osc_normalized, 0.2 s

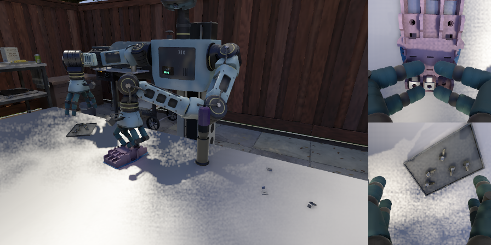R 401 -331 91, 0 0 -100, 99 17 0, 112, tips 19 -66 131, 19 66 131, -19 66 131, -19 -66 131. L 494 42 30, 7 0 -100, -9 -100 -1, 10, tips 19 13 109, 19 -13 109, -19 -13 109, -19 13 109. Base. Camera 1002 543 375, -82 -46 -34, -49 87 1

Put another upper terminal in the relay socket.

[0.000, 0.000, 0.000, 0.000, 0.000, 0.000, -1.00, 0.000, 0.000, 0.000, 0.000, 0.000, 0.000, 0.000, 0.000, 0.000, 0.000, 0.000, 0.000, 0.000, -0.002, 0.008, 0.000, 0.000, 0.000, 0.83, 0.000, 0.000, 0.000, 0.000, 0.000, 0.000, 0.000, 0.000, 0.000, 0.000, 0.000, 0.000, 0.000, 0.000, 0.000]
